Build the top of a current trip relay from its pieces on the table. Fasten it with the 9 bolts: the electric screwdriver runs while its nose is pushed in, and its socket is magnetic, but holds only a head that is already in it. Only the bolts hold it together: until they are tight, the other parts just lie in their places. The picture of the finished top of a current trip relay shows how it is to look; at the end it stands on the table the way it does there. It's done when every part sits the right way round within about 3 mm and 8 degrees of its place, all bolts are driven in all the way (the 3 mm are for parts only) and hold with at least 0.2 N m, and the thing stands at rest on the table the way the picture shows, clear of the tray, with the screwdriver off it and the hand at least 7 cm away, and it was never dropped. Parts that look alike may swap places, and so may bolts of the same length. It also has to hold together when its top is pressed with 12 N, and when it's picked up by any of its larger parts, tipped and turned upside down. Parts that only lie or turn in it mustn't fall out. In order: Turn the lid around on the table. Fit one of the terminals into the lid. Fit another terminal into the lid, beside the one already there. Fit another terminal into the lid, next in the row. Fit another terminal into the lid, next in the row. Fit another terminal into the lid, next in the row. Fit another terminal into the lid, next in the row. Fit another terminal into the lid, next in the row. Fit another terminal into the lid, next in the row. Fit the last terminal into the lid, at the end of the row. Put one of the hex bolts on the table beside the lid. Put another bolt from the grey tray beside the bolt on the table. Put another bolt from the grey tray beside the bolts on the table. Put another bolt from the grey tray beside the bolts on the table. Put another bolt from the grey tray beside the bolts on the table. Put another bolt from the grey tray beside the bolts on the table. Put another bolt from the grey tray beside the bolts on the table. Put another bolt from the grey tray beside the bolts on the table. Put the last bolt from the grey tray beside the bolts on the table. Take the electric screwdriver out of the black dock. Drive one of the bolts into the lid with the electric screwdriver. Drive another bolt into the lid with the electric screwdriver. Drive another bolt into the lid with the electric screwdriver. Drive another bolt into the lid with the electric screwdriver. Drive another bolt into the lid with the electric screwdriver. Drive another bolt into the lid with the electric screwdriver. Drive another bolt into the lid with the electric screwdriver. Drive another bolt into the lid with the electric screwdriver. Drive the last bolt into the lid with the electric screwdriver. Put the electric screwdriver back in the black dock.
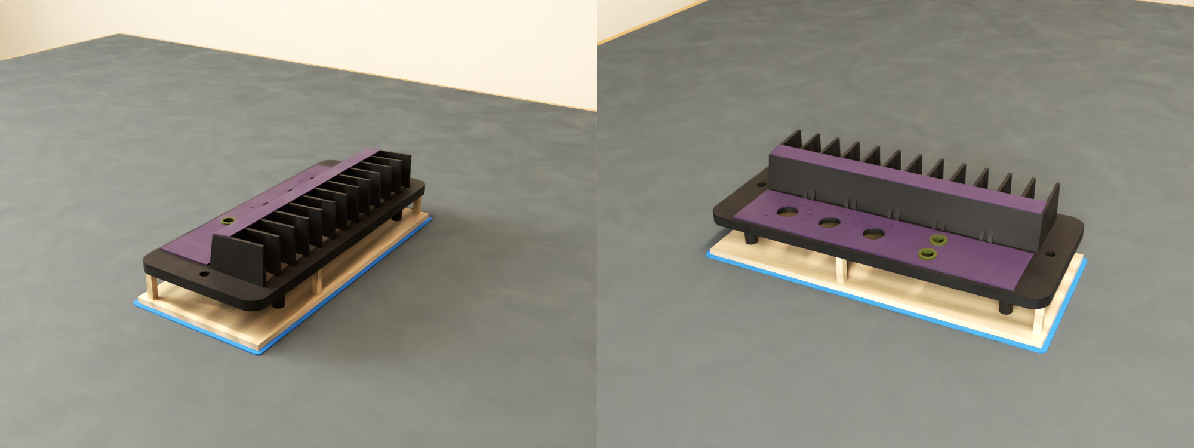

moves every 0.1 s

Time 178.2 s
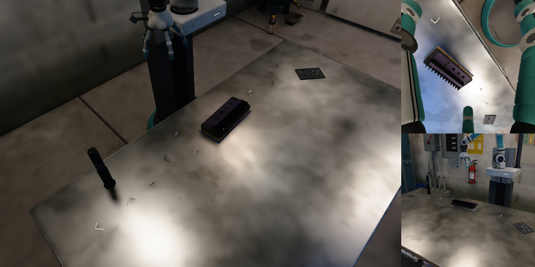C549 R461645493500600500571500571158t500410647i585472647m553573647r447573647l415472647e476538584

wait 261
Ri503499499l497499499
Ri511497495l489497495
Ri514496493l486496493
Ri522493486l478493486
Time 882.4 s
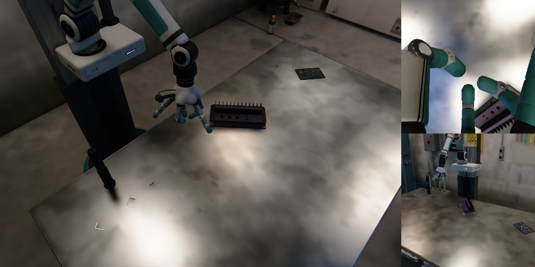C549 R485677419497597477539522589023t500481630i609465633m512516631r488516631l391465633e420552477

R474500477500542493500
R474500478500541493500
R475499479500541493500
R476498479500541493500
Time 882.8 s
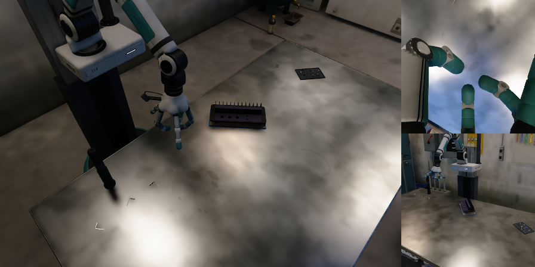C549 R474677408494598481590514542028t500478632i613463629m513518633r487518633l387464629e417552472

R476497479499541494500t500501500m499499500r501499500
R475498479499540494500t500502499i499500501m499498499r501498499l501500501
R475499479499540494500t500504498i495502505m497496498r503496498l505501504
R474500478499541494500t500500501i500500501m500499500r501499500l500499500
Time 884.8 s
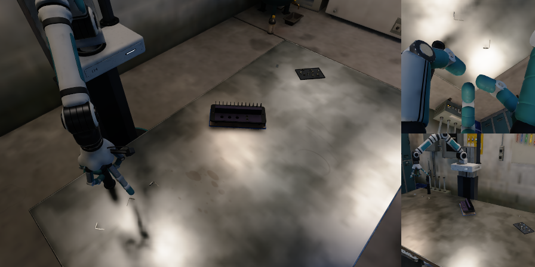C549 R423678361497600499414497449021t500481632i612463630m511515632r489515632l387463629e398563445

R476500478500541498500t500502500i501500499m499499500r501499500
R479507482501536498500t500502499m499499499r501499499l501500501
R484515486500529498500t500506497i498501501m497496497r503496497l504501503
R491529492500517499500t500509493i495502505m495492494r505493494l506502505
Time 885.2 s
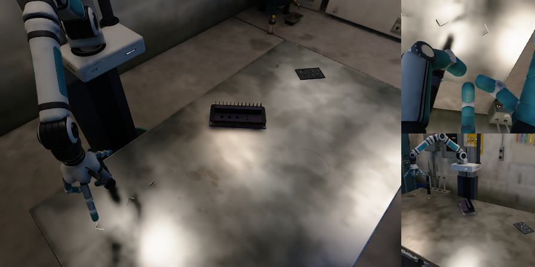C549 R415681352500600501400500500018t500484632i612463630m510514632r490514632l388464630e395568439

R497540497500506500500t500509493i494502505m494492494r506492494l506502505
R499547500t500506496i494502505m496494496r504494496l506502505
R499548501499500500500t500494506i503499497m502504505r498504505l495498496
R499549503i505499496m502506505l494498495
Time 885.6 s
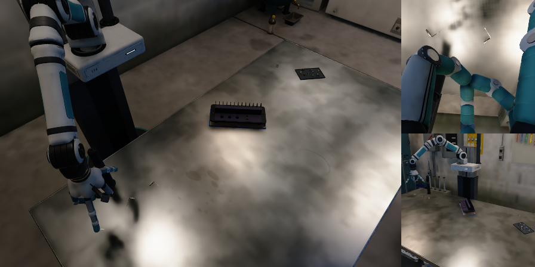C549 R414700351500600501400500505003t500491627i604466637m507507628r493508628l393465634e396578432

R499549503i507498494
R499546501
R500540499i504499496r499501500
R500529499
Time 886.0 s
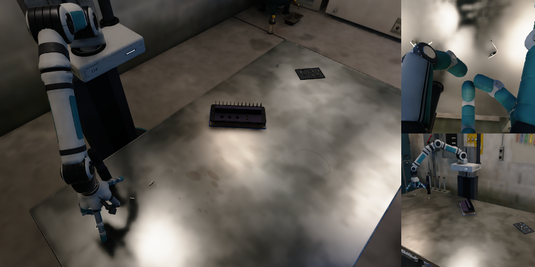C549 R414720351500600501400500505015t500484633i608465633m509512632r491513633l388463629e397590425

R500519500i504499496
R500509501i502499498
hold
hold
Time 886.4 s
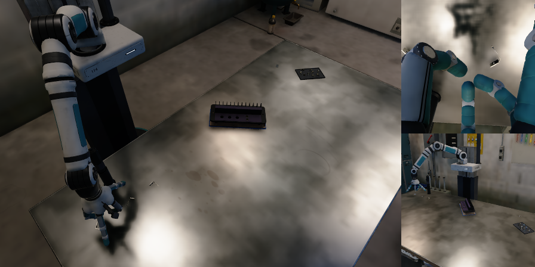C549 R414725351500600500400500505016t500484633i608465634m509512632r490513632l387463629e397593424

Ri504499496
hold
hold
hold
Ri506498494
hold
hold
Ri504498496
hold
Ri504499496
Ri503499497
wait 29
R499499501
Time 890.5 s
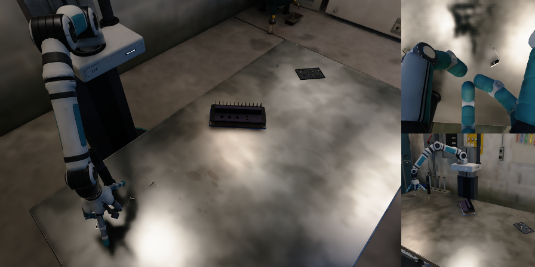C549 R414725351500600500400500505016t500484633i612464630m509512632r490513632l387463629e397593424

R496502500
R492506498
R485512495
R480518491
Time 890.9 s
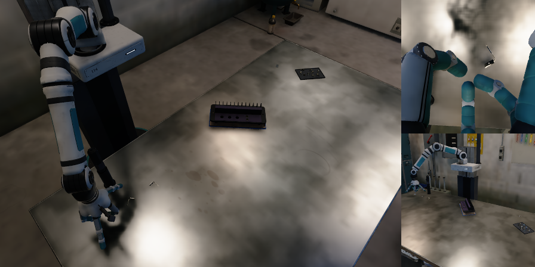C549 R410729349500600501400500505016t500484633i612464630m509512632r490513632l387463629e396596422

R478522489
R480524490
R486521493
R493516496
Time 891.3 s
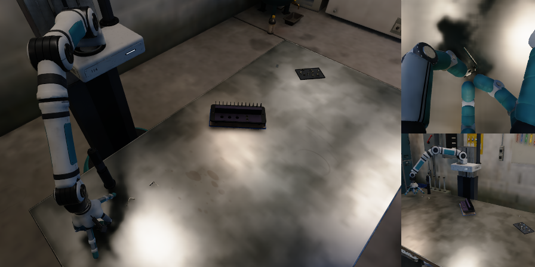C549 R403739345500600501400500505016t500484633i612464630m509512632r490513632l387463629e392606419

R498509498
R499504500
hold
hold
R500499501t500503500i501500499m499498500r501498500
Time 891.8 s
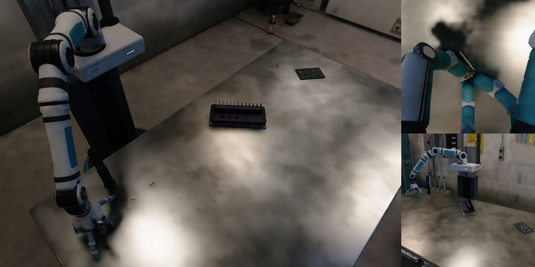C549 R402741344500600500400500505016t500484633i612464630m509512632r490513632l387463629e391609418

Rt500505500m497496500r503496500
Rt500505500
Rt500505500m497496500r503496500
Rt500505500m497496500r503496500
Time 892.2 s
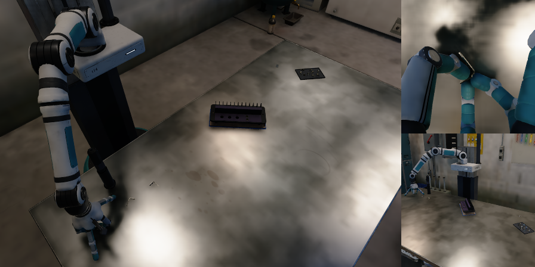C549 R402741344500600500400500505006t500490633i611464631m507509633r493509633l387463629e391609418

Rt500505500m497496500r503496500
Rt500505500m496495501r504495500
Rt500501499m498499498r502499498
Rt500503496i500500499m497498496r503498496l502501502
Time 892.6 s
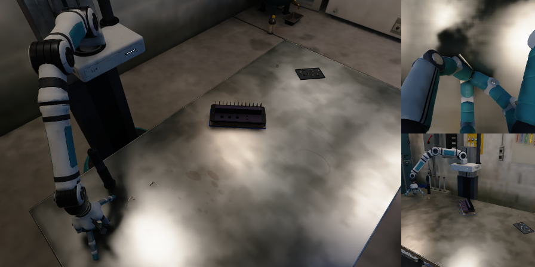C549 R402741344500600500400500505001t500493634i611464631m506506635r493507635l387463629e391609418

Rt500504495i497501503m497497495r504497495l506502505
Ri494502505
Ri494502505l506502505
Ri493502505m496497497r504496497l506502505
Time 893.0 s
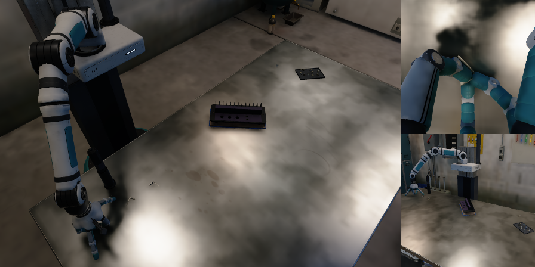C549 R402741344500600500400500505001t500493632i607466635m506506633r494508633l393465634e391609418

R500498502i494502505l506502505
R500496502t500503498l506502504
R500494501i494502504m498497497l506502504
R500492501i496501503l506502504
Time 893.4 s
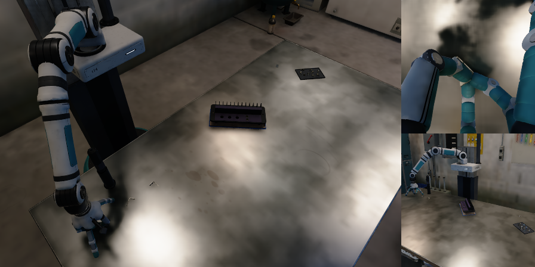C549 R402740344500600500400500505000t500493632i601468639m505506633r495507633l400467639e391608418

R499490501i497501502r502497497l507502504
R499490502i497501502l507502504
Ri498500501l506502504
R500497501i498500501l506502503
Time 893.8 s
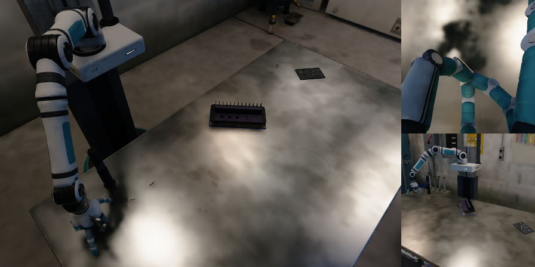C549 R402737345500600500400500505000t500493632i598468641m505506632r495507633l407470643e391605419

Ri498500501m498496497
Ri498501501l502501501
Ri498501501l501500500
Ri498501501
Ri497501501
Ri497501501
Ri497501501m499496497r502496496
Ri496501502
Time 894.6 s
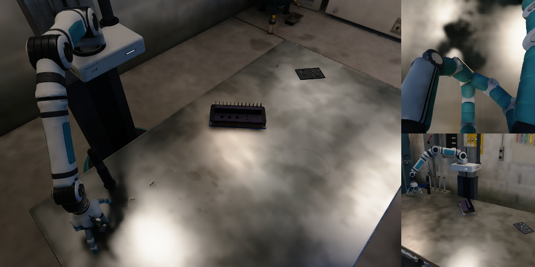C549 R402737344500600500400500505000t500493632i592470644m505506632r495507633l411471645e391605419

hold
Rm499496498
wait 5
R500495501t500502499i501500499l499500500
R500488500i503499498m500497498r501497497l497499499
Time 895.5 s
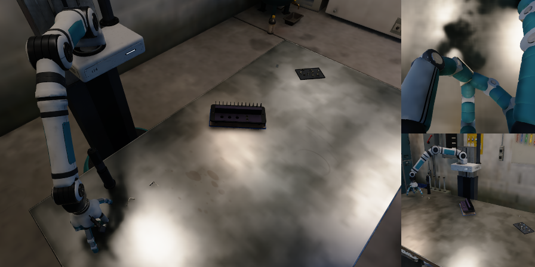C549 R402737344500600500400500505000t500493632i589471645m505506632r495507633l411471645e391605419

R501478500i505499498m500497499l496499498
R501468502t500502499i506498497l495499497
R501461502i506498497m500498499l495498497
R500457502i504499497l495498497
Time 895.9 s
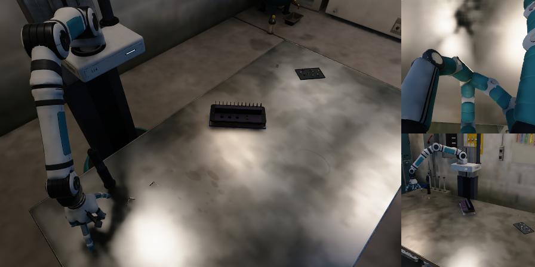C549 R402727344500600500400500505000t500493632i594469643m505506632r495507633l406470643e391596422

R500454502t500501499i504499497l496498498
R499452502i503499498r501498498l496499498
R499451501i503499498
R499450501l498500499
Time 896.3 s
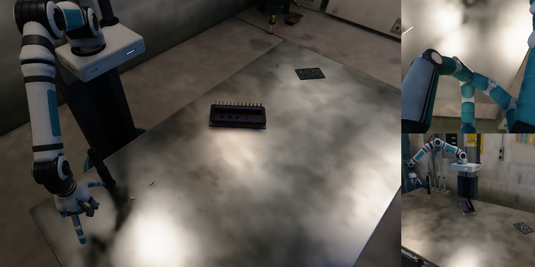C549 R402705344500600500400500505000t500493632i599468640m505506632r495507632l401468640e390583427

R499451501i502499499
R499455501m500499500l499500499
R499463501
R500473501t500502499m500498499
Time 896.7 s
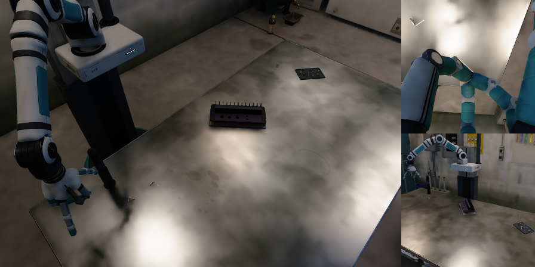C549 R402686345500600500400500505000t500493632i601467639m505506632r495507633l400468639e389574433

R501483501
Rl499499499
Rr501499499
R500499501
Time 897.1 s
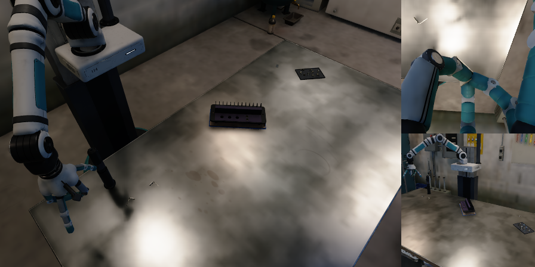C549 R402682345500600500400500505000t500493632i601467639m505506632r495507633l399467638e389573434

Ri501500500
Rr501498498 B500502500
B500509500
Ri501500499 B500521500
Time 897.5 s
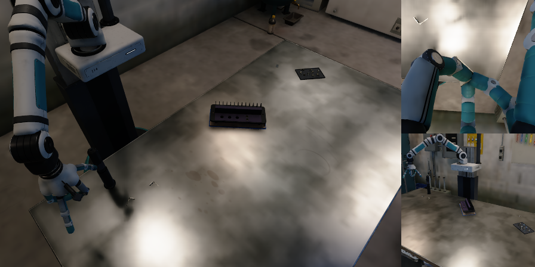C549 R402682345500600501400500505000t500493632i602467638m505506632r495507633l399467638e390573435

R501498503i503499498m500499500 B499533500
Ri502499498 B499543500
Ri501500499 B499552500
Ri501500499m500498499r501499498 B499559500
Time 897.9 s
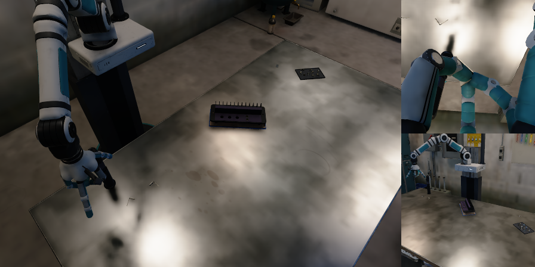C549 R415682358500600500400500505000t500493632i604466637m505506632r495507633l399467638e402572448

Ri499500501 B499564500
Ri498501501 B499566500
Ri498500501 B499567499
Ri500500499 B498566499
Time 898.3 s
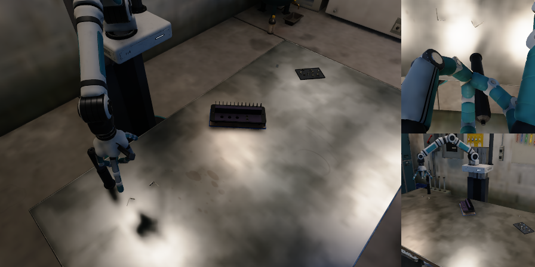C549 R433682379500600500400500505000t500493632i602467638m505506632r495507633l399467638e420573468

Ri499500500 B498562500
B499556500
Ri499500501 B499548500
B499539500
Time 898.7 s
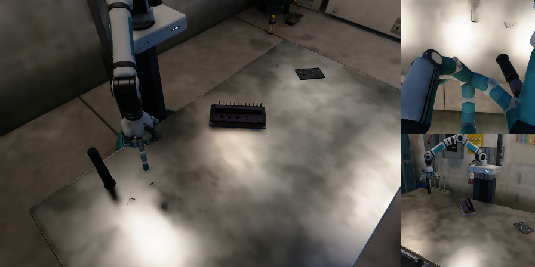C549 R450682397500600500400500505000t500493632i601467638m505506632r495507633l399467638e437573486

B499529500
B500518500
hold
hold
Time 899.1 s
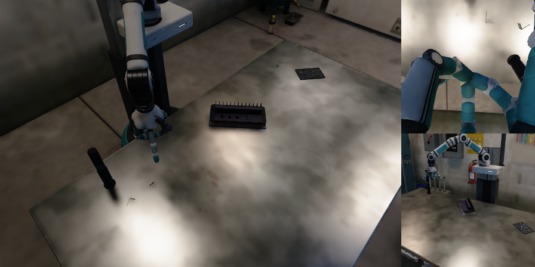C549 R456682403500600500400500505000t500493632i602467638m505506632r495507633l399467638e442573493

hold
hold
hold
hold
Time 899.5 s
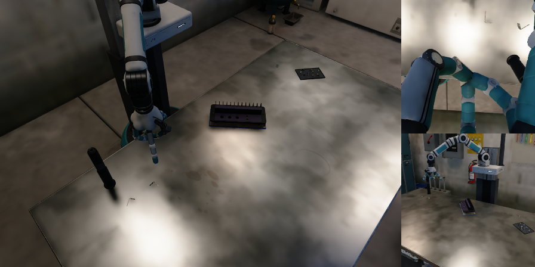C549 R455682403500600500400500505000t500493632i602467638m505506632r495507633l399467638e442573492

hold
hold
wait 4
R504500504
R510503508500501500500
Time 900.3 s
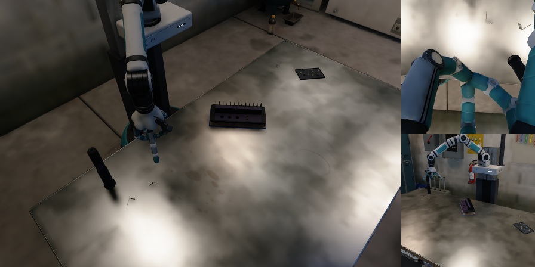C549 R456683403500600501400500505000t500493632i602467638m505506632r495507633l399467638e443573493

R520507513
R528511517500502500500
R535514522501502500500
R540515526501502500500
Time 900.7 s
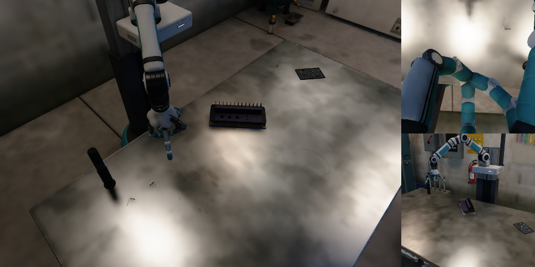C549 R469688411500600501400500508000t500493632i602467638m505506632r495507633l399467638e448571494

R542514527501503500500
R543514526501503500500
R542514525501503500500
R542515526501503500500
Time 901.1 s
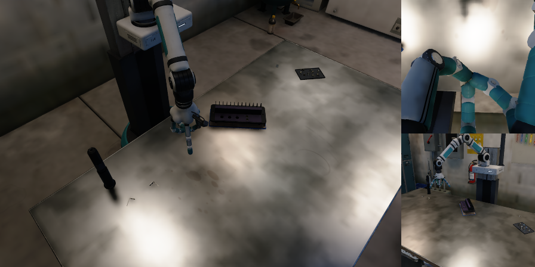C549 R487695422499600503401499513000t500493632i602467638m505506632r495507633l399467638e456571497

R541514526501502499500
R541514526501502499500
R542513524501503500500
R545513522501503500500
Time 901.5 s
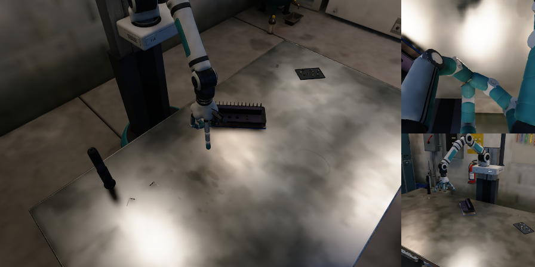C549 R502700432499600504401498516000t500493632i602467638m505506632r495507633l399467638e466573500

R544513522501502499500
R541514525501502499500
R540514524501503500500
R540515523501503500500
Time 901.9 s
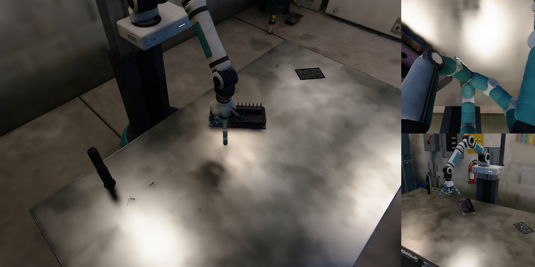C549 R523707443499600506402498520000t500493632i602467638m505506632r495507633l399467638e476578502

R541515523501503499500
R541515525501503499500
R541514526
R542514525501502500500
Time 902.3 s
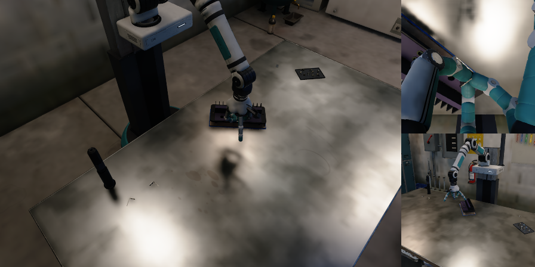C549 R538713453499600507403498523000t500493632i602467638m505506632r495507633l399467638e486584505

R542515525501503500500
R542516524501503499500
R539514522501503499500
R534511519
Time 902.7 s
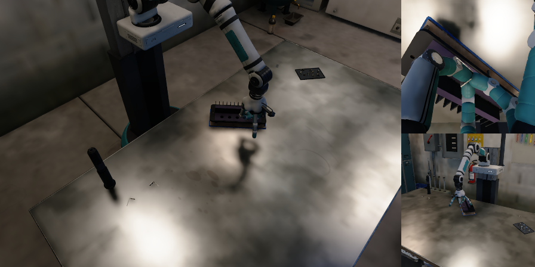C549 R556720463499600508404497527000t500493632i602467638m505506632r495507633l399467638e496594509

R524507514500501499500
R515505510500501499500
R507502505
hold
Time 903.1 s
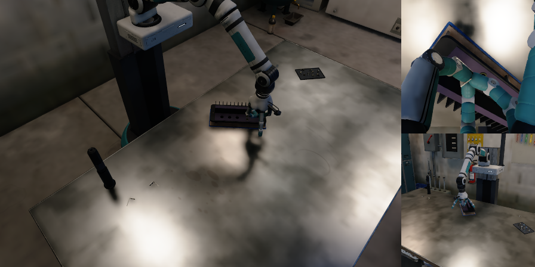C549 R564723468500600508404497529000t500493632i602467638m505506632r495507633l399467638e500598512

hold
hold
hold
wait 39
R500504500500499500500
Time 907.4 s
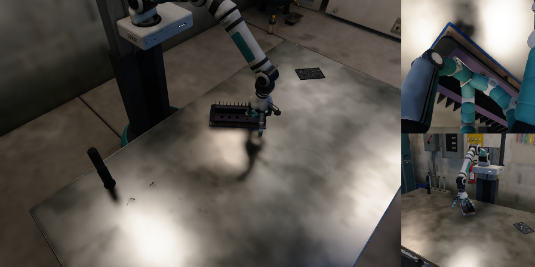C549 R564723468500600509404497529000t500493632i602467638m505506632r495507633l399467638e500598512

R501510500500498499500
R501515500499497499500m500499500
R501517499499497499500
R500514499
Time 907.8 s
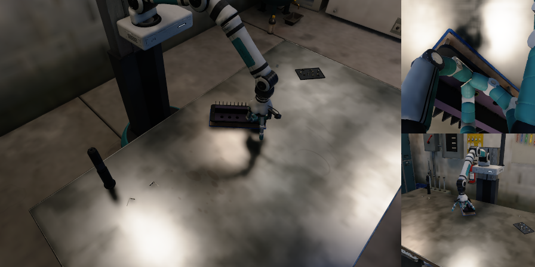C549 R565730468500600508403498525000t500493632i602467638m505506632r495507633l399467638e501603511

R499508499500499499500
R499503500
hold
hold
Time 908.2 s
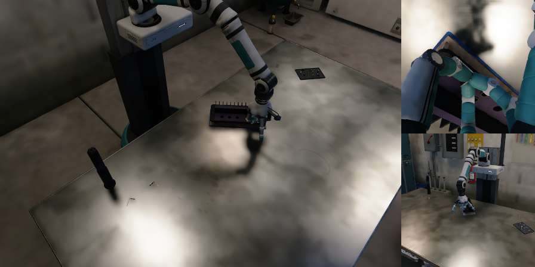C549 R566732468501600508403499524000t500493632i602467638m505506632r495507633l399467638e501605511

hold
hold
R498499500
hold
